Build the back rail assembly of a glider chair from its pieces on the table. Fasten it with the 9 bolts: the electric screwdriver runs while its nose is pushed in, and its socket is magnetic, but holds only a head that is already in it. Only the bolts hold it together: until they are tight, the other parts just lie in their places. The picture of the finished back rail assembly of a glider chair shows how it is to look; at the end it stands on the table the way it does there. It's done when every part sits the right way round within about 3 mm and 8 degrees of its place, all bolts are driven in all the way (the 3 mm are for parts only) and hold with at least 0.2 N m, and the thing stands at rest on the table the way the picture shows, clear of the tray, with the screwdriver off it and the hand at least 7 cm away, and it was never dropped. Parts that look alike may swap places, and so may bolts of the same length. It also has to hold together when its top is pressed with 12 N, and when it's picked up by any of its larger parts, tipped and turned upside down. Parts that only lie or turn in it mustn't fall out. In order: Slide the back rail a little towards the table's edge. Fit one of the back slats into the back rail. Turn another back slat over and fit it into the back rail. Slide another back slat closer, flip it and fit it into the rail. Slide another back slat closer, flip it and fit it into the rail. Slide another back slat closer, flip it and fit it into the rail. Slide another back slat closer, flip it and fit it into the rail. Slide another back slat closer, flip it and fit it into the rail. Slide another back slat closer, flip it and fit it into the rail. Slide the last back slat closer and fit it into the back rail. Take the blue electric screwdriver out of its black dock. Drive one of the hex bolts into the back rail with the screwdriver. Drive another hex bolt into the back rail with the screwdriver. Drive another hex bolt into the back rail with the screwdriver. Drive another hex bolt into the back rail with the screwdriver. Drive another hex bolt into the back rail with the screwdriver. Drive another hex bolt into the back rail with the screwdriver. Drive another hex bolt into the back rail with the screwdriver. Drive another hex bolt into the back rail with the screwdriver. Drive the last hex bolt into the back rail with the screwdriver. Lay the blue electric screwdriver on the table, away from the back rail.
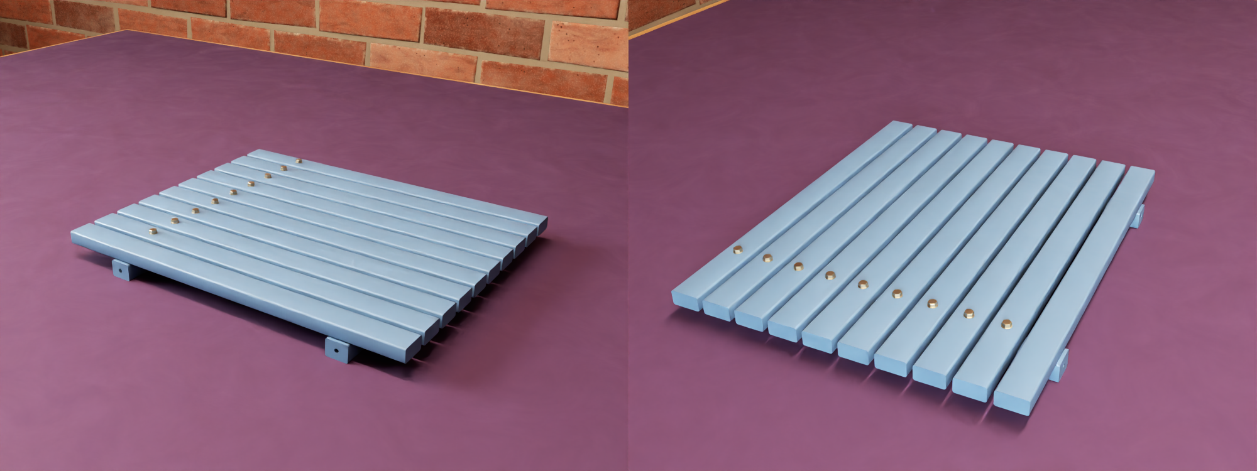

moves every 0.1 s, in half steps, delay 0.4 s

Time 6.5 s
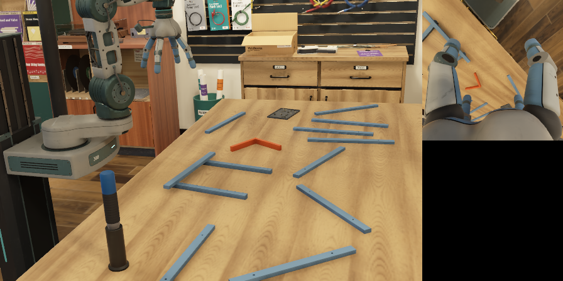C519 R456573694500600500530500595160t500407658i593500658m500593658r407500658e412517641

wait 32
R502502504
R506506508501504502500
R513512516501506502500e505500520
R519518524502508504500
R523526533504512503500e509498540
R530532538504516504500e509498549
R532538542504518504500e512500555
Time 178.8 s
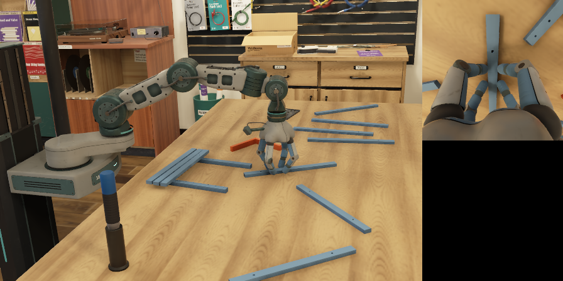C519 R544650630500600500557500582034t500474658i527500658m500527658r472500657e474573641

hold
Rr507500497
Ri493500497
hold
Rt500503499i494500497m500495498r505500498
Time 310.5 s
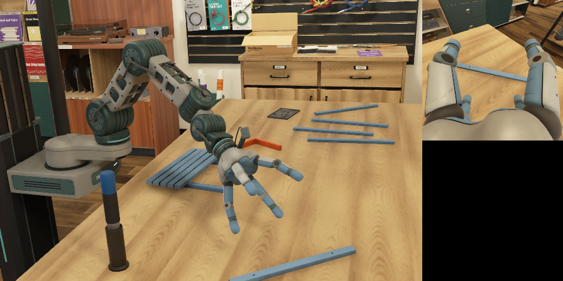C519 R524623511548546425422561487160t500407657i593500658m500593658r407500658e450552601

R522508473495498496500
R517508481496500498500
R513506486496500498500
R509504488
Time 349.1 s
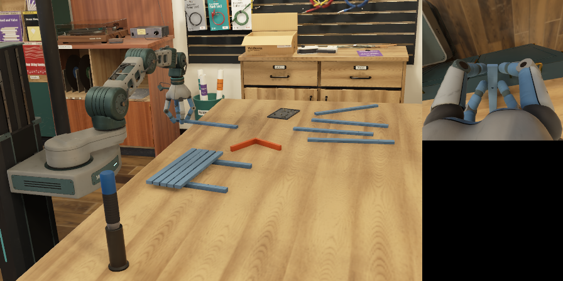C519 R456652789500600500597500525037t500472658i530500658m500528658r472500658e429574724

Rt500514494i484500492m500481491r518500491
Rm500481492
Rt500512495
hold
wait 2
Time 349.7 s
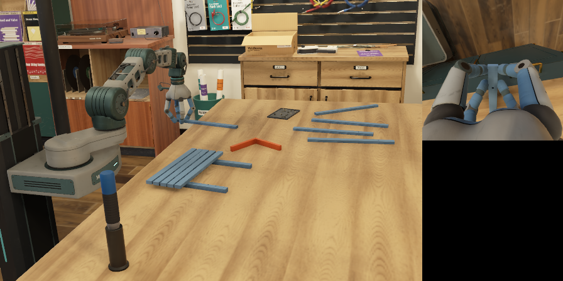C519 R456652789500600500597500525030t500476657i526500657m500526657r476500657e429574724

hold
Re492486507
Re485478511
Re484480512
Re483486510
Ri485500493e483488510
R499492498505500497500
R498486497510500494500
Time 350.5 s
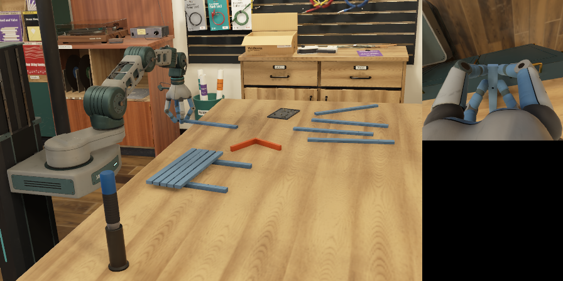C519 R456652789500600500597500525030t500476657i526500657m500526658r476500657e427572725

R497482495516500491500m500482492
R498484497519500489500
R498490497524500486500
R497496495529500483500t500511496e473444458
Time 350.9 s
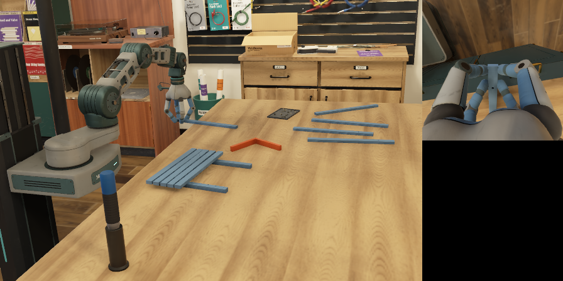C519 R456651790501600501597499525030t500476657i526500657m500525657r476500657e424568726

R496500493538500478500
R494502494548500472500
R498502492555502468500
R498506492559502463500
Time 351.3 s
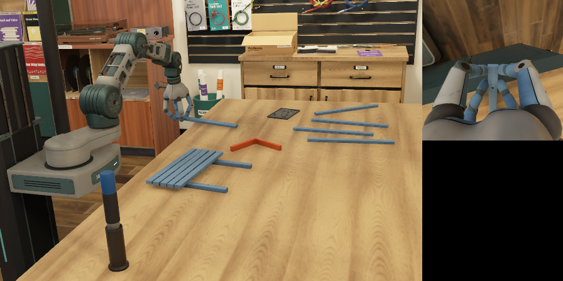C519 R456649789509598515596488525030t500477657i525500657m500525658r476500657e421557719

R496508493561500462500
R496506493561500462500
R499506494562500464500
R498508497560500465500
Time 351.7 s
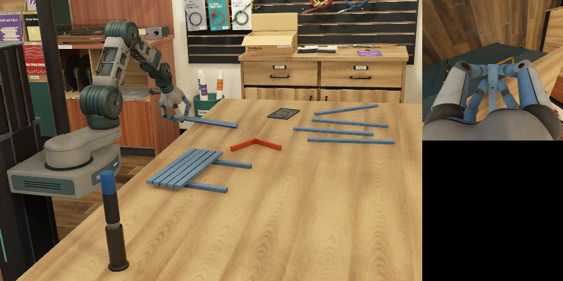C519 R456649789527585546592463516029t500477657i525500657m500525657r476500657e415547710

R495510499556498465500e499616609
R488510500552498467500
R494510497552500467500
R501512497559502466500
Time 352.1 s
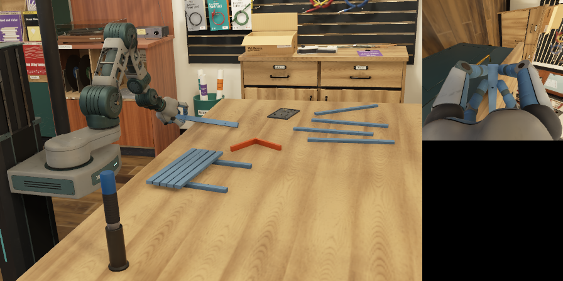C519 R457649788545548575578438493029t500477657i525500657m500525657r476500657e414551716

R505512497559502463500i485501493
R502512496551502468500i485501493e510640501
R501512497543500475500i485501493r517501492e472626484
R499512498538500478500i485501493r517501492e449618472
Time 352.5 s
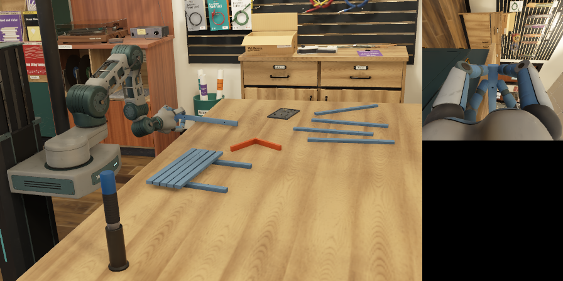C519 R455649789550505587563430468029t500477657i525500657m500525657r476500657e415575733

R499512498532500479500i485501493r517501492e451608468
R502512496528502484500i485501493r517501492
R502518499521502488500i485501493r517501492e479576480
R501514502514502492500i485501493r517501492
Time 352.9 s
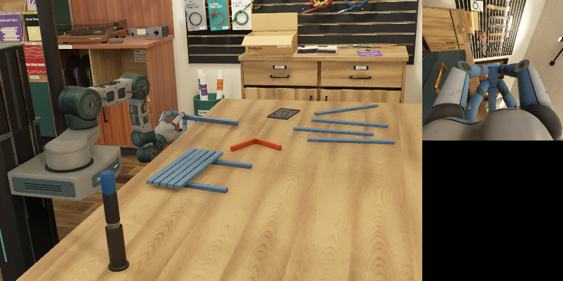C519 R456650789547463580548435441028t500477657i525500657m500525657r476500657e416604734

R500508500509500495500i485501493r517501492
R503506501507500496500i485501493r517501492
Ri485501493r517501492
Ri485501493r517501492
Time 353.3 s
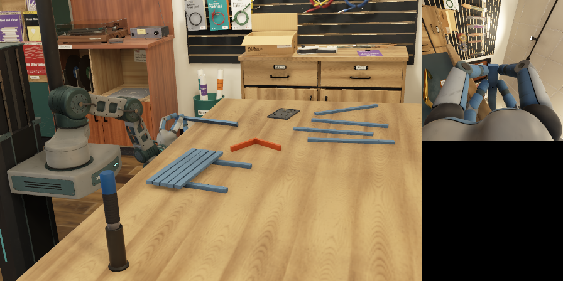C519 R456652788541441570540443428028t500477657i525500657m500525657r476500657e409623728

R500500500500500500500t500509496i486501494m500485493r515501493
Rt500504498i494500497m500493497r507500497
Rt500499500i501500500m500501500r499500500
Rt500498500i502500500m500502500r498500500
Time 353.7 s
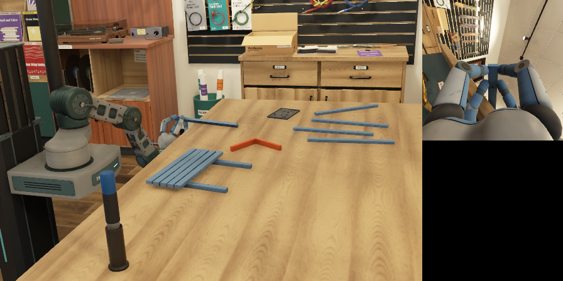C519 R456653788539436566538446425028t500477657i525500657m500525657r476500657e408629727

Rt500499500i501500500m500500499r499500500
Rt500498500i502500500m500502500r498500500
Rt500494500i505500500m500505500r495500500
Rt500493500i507500500m500506500r494500500
Rt500494500m500505500r494500500
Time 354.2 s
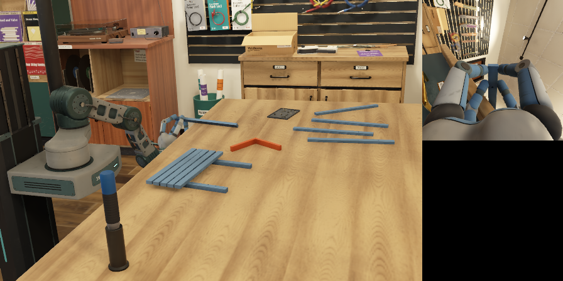C519 R456654788539436566538446425032t500475658i527500657m500526658r475500657e408630727

Rt500498500i501500500m500501500r497500500
Rt500497500i501500500m500502500r497500500
Rt500494500i504500501m500506500r494500500
hold
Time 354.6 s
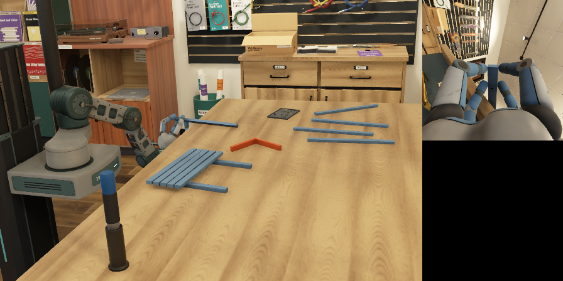C519 R456654788539436566538446425041t500470658i531500657m500530658r471500657e408630727

hold
Ri502500500
hold
Rt500498500i502500500m500502500r498500500
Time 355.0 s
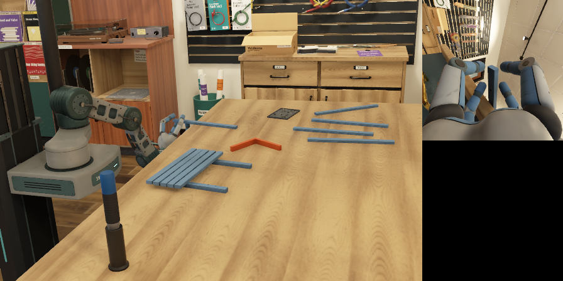C519 R456654788539436566538446425052t500464658i535500657m500535658r465500658e408630727

Rt500494500i507500500m500506500r493500500
Ri506500500m500506500r494500500
hold
hold
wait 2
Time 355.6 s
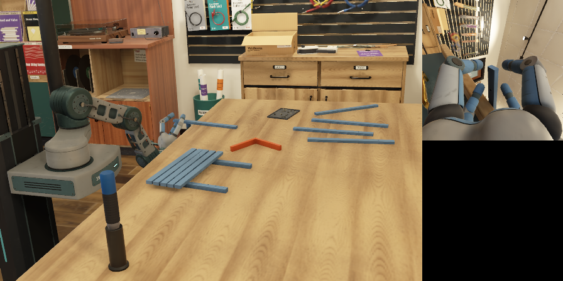C519 R456654788539436566538446425064t500458658i541500658m500541658r459500658e408630727

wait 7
R499500498498500501500
R498500497493500504500
R495500496484500509500t500499500i502500500m500501500r498500500
R493500492474500515500
R494500490465500520500t500498500m500502500
R493496488457500525500
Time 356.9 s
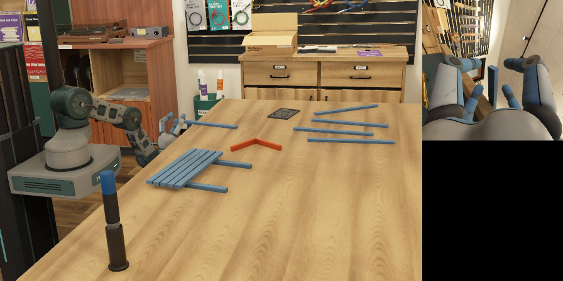C519 R456654788539436566538446425070t500456658i544500658m500544658r456500658e408629727

R493494488450500529500
R493490488445500532500
R494488490445500532500
R496486493457500525500e486402520
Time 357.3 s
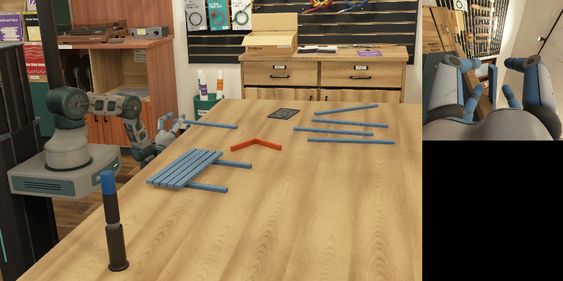C519 R455654787545453576544437436071t500455658i546500658m500545658r454500658e409616729

R501490497471502517500
R501492502479502512500
R503494501479502512500
R502492499479500512500
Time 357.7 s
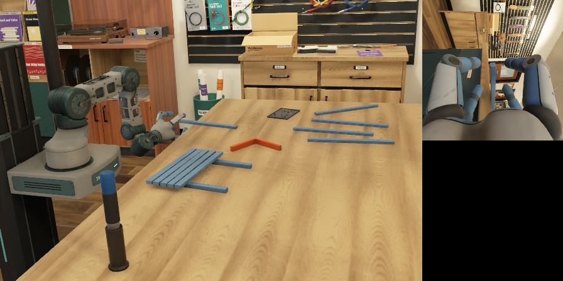C519 R453654785550496587560429463074t500454658i546500658m500546658r454500658e409589734

R503490501481500511500
R505492501484502509500
R501494497486502508500
R500494496488500507500
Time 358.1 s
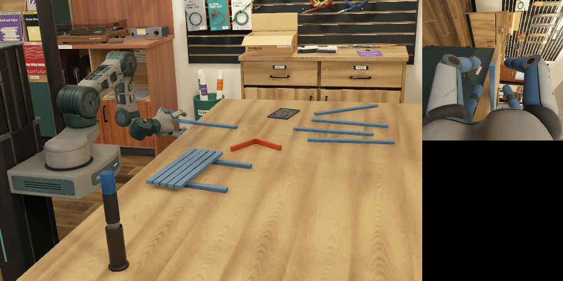C519 R453653784550518585567430476074t500454658i546500658m500546658r454500658e407577736

R495494496486498508500
R495496499484498509500
R491496501484498509500
R494496501485498511500
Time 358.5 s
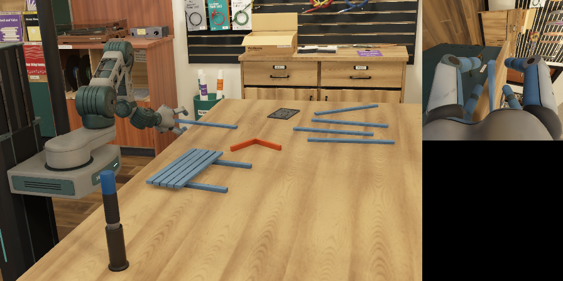C519 R454652784549532581572433483074t500454658i546500658m500546658r454500658e407566732

R498494501487498510500
R504490500479500515500
R507484500459500524500
R510476501444496531500t500502500i499500500m500498500r501500500
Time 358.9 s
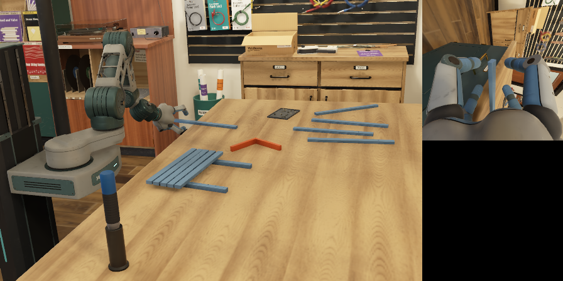C519 R454651783547542578575435489074t500454658i546500658m500546658r454500658e410556719

R515470503438490532500
R529468502437484527500t500502499i496500499m500497499r503500499
R544466500439474519500t500507499i489500498m500490498r511500498
R552468497443462513500t500511497i482500495m500483495r517500495
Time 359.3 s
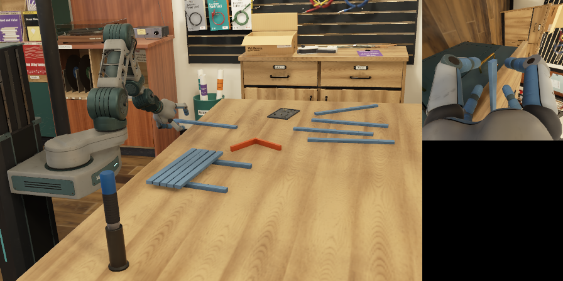C519 R454650783542560568582443500074t500454658i546500658m500546658r454500658e414548707

R552476497451452508500t500516495i476500492m500476492r524500492
R545484494463444503500t500498501i504500502m500504502r496500502
R538494489476440498500i512500504m500511504r489500504
R530500487484434493500i515500505m500514505r486500505
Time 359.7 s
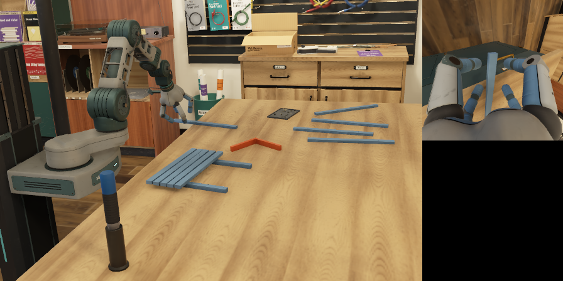C519 R459644782522590538588465531067t500457657i542500657m500543657r457500657e421547702

R526502485488432491500
R524500486490432492500
R522500487490432492500m500501500
R522500487490432492500t500501500
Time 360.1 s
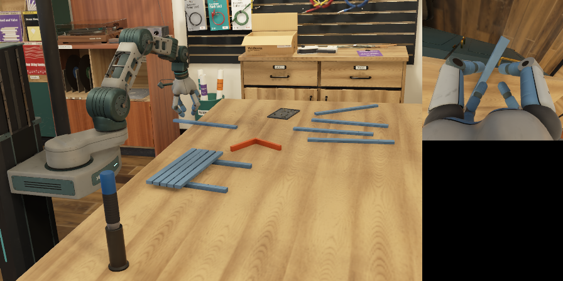C519 R467641781509598517568481571053t500462656i534500656m500534656r466500656e429555709

R522502487490432494500
R523502489490432494500
R524502486491432496500
R522500487493432495500i499500500m500499500r501500500
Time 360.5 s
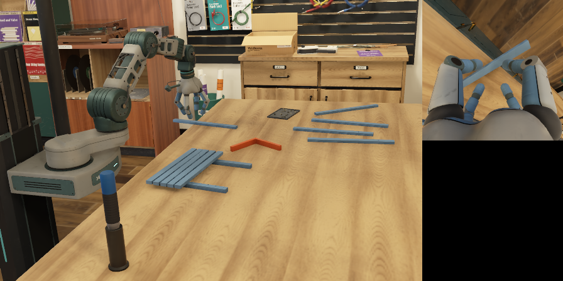C519 R473641778508599514524485596062t500459657i541500657m500540657r460500657e433557709

R522500487493432495500
R522500490493430495500
R522500487492430498500
R524500486492432498500t500501500
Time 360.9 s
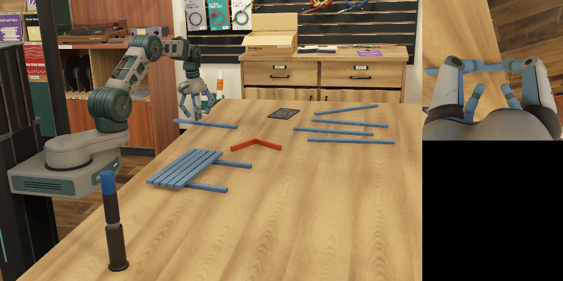C519 R477641775505599510474492596062t500460657i541500657m500541657r460500657e436561709

R524500486495432499500
R522502487495430499500
R524500486495432499500
R522500490495436499500i499500500m500499500
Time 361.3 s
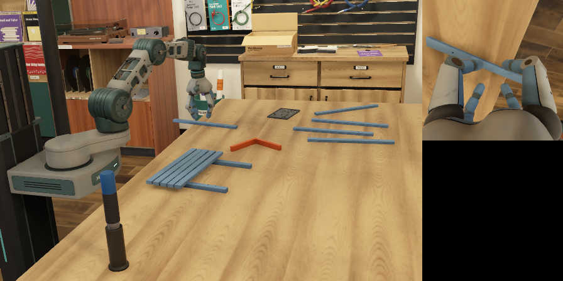C519 R482641772504600507430498572061t500460657i540500657m500540657r461500657e440564709

R522500490496442500500
R517502490496450500500
R513502490497460502500
R509500492498468501500
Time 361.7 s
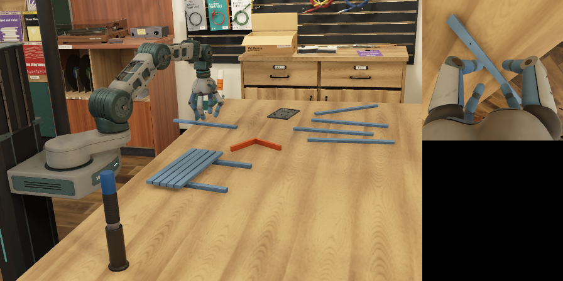C519 R487641769502600503404501529060t500461657i540500657m500540657r461500657e443568709

R509500495498476501500
R505498497497482499500
R503500498500488500500
R502500499500492500500
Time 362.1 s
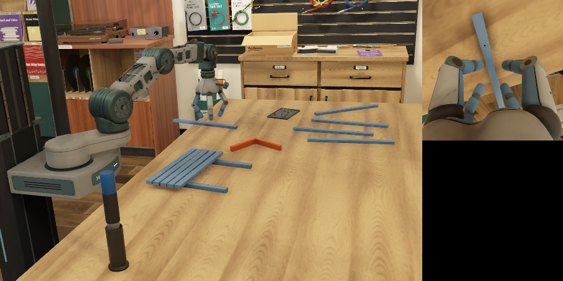C519 R491641767500600501400500492059t500461657i539500657m500539657r461500657e446573710

R503500498500494500500
hold
hold
hold
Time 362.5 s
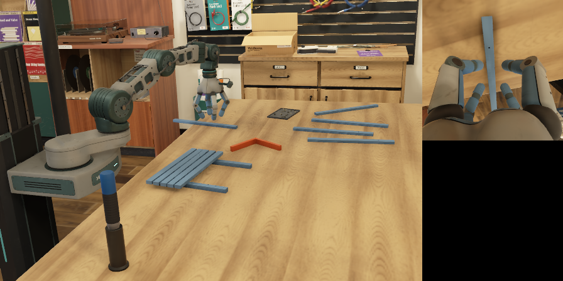C519 R492641767500600500403500478059t500461657i539500657m500539657r461500657e447574710

hold
hold
hold
hold
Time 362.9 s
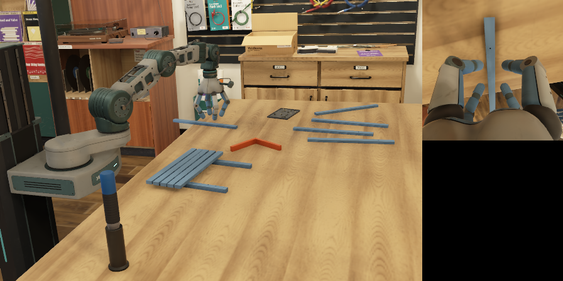C519 R492641766500600500403500475059t500461657i539500657m500539657r461500657e447575710

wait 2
R500504500
R501512502500498500500
R502522503
R505528504500496500500
R504528502
R501524502
R501518502
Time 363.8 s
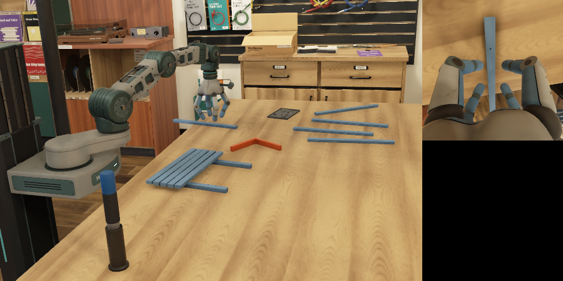C519 R492643767500600500403500474059t500461657i539500657m500539657r461500657e447575710

R500514500
R500510500
R500506500
R500504500
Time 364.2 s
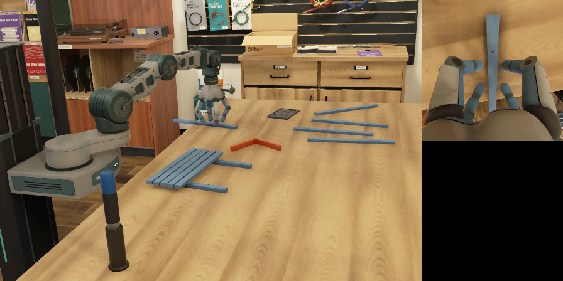C519 R493649767500600500404500473059t500461657i539500657m500539657r461500657e448578711

hold
hold
Rr501500500
hold
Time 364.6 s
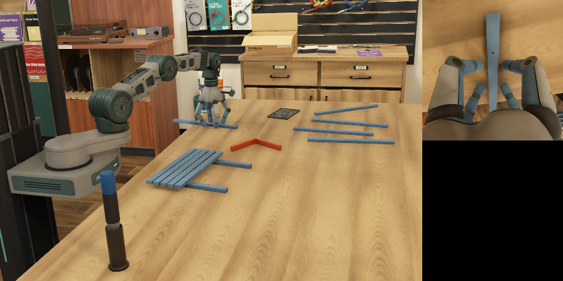C519 R493651767500600500404500473059t500461657i539500657m500539657r461500657e448579711

hold
R500500500
R500496500
R500494500
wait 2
Rt500505500i495500500m500496500r505500500
hold
Rt500505500i495500500m500496500
Rt500505500i495500500m500496500r505500500
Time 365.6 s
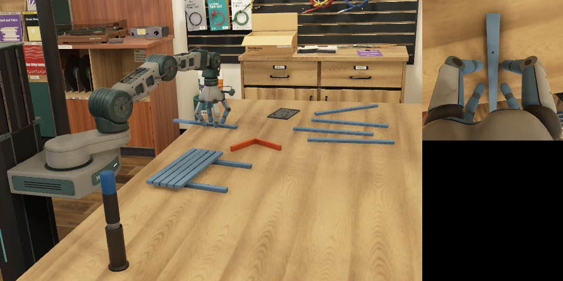C519 R493650767500600500404500473059t500461657i539500657m500539657r462500657e448579711

Rt500505500i495500500m500496500r504500500
Rt500505500i495500500m500496500r504500500
Rt500505500i495500500m500496500r505500500
Rt500505500i495500500m500496500
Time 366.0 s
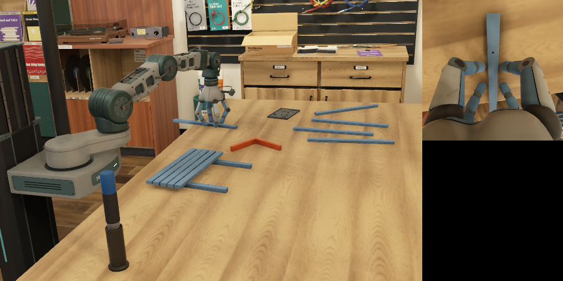C519 R493650767500600500404500473050t500466657i534500657m500535657r466500657e448579711

Rt500505500i495500500m500496500r504500500
Rt500505500i495500500m500496500r505500500
Rt500501500i500500499m500496500
Ri501500499m500496500r505500500
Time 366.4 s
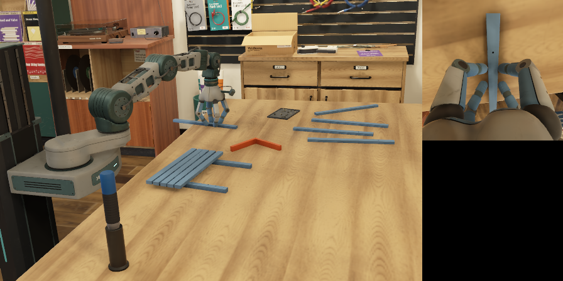C519 R493650767500600500404500473039t500472657i528500657m500531657r471500657e448579711

Rt500501499i498500499m500499500r501500500
Rt500507497i490500497m500494497r506500497
Rt500511496i483500494m500487494r513500494
Ri485500494
Rt500503499i494500498m500495498r505500498
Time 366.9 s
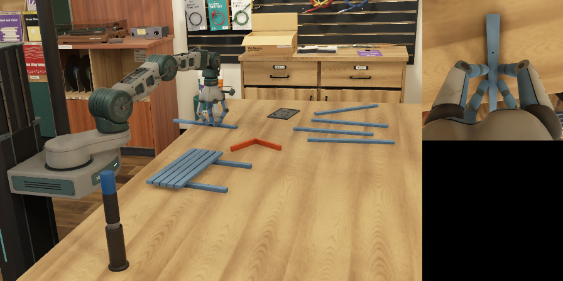C519 R493650767500600500404500473032t500475658i527500657m500526658r476500658e448579711

Rt500503499i494500498m500497499r504500498
Ri493500497m500495498r505500497
Rt500504498i492500497m500494498r506500497
Rt500505498i491500496m500493497r508500497
